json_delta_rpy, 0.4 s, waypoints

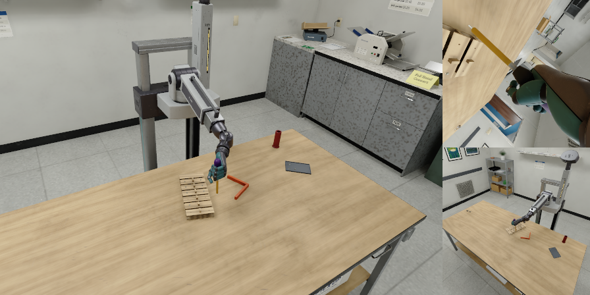R 694 -205 960, 11 -97 -20, 95 16 -26, 0, tips 36 64 102, 19 31 73, 5 29 74, -8 26 68, -19 28 67. Base. Camera 1591 -749 1815, -69 47 -55, 53 85 6

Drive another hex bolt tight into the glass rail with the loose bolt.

{"arm": {"position": {"x": -6.1, "y": -42.8, "z": -12.8}, "rotation": {"roll": -5.6, "pitch": -2.7, "yaw": -3.1}, "thumb": {"thumb_x": -3.3, "thumb_y": 3.1, "thumb_z": -1.1}, "index": {"index_x": 1.4, "index_y": -1.1, "index_z": -4.9}, "middle": {"middle_x": 0.0, "middle_y": -0.2, "middle_z": -0.2}, "ring": {"ring_x": -0.6, "ring_y": 0.0, "ring_z": -3.0}, "little": {"little_x": 2.1, "little_y": 1.0, "little_z": -14.0}}}
